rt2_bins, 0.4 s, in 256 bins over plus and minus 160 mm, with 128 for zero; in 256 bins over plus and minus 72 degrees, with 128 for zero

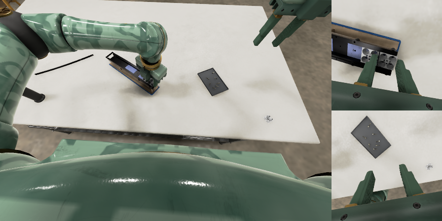R 493 -274 256, -1 1 -100, 0 -100 -1, 46. L 463 86 69, 8 11 -99, -56 -82 -14, 34. Base. Camera 167 4 483, 36 2 -93, 7 -100 0

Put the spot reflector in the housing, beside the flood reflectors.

0 128 128 128 128 128 128 149 128 127 149 121 133 128 125 128 128 128
